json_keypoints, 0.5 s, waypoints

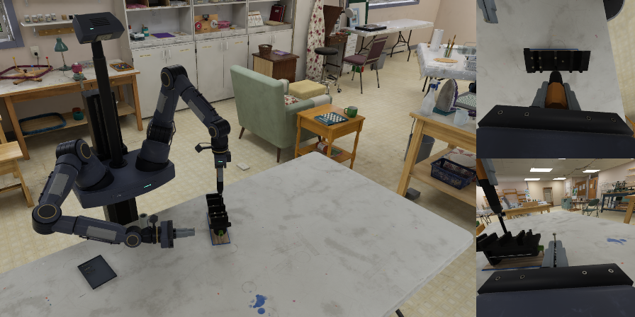R 581 69 129, 43 90 -6, 90 -43 0, 2. L 485 272 267, 0 0 -100, -86 51 0, 28. Base. Camera 1550 -423 1081, -70 52 -50, 59 81 1
{"right": {"points": [529.7, -38.7, 136.4, 571.3, 74.1, 129.1, 590.9, 64.8, 129.0]}, "left": {"points": [485.2, 272.0, 387.5, 464.2, 284.1, 267.6, 505.4, 259.9, 267.4]}, "base": [0.0, 0.0, 0.000]}

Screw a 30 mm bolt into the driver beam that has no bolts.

{"right": {"points": [529.5, -39.0, 136.2, 571.9, 73.5, 129.0, 589.9, 64.9, 129.0]}, "left": {"points": [485.2, 272.0, 384.7, 476.0, 277.0, 264.7, 493.3, 266.9, 264.7]}, "base": [-0.2, -0.4, 0.000]}
